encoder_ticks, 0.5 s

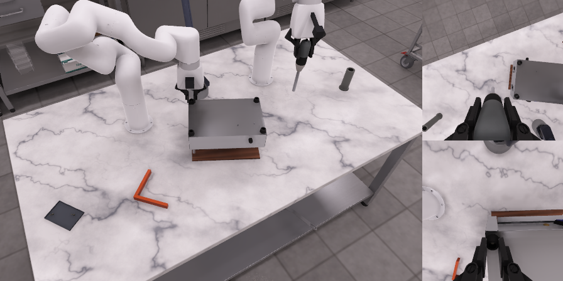R joints 68 -48 -14 160 -11 68 -88, 208 -135 196, 0 -1 -100, 48 88 -1, 19. L joints 10 -28 8 116 4 75 -4, 429 188 427, 27 -10 -96, -36 -93 -1, 36. Camera 1110 -552 1049, -58 33 -75, 49 87 0
2827,1506,1887,3863,1923,2820,1046,19,2164,1730,2136,3364,2097,2901,2004,36

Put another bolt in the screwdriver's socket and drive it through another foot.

2861,1500,1857,3864,1898,2823,921,0,2164,1730,2136,3362,2097,2903,2004,26
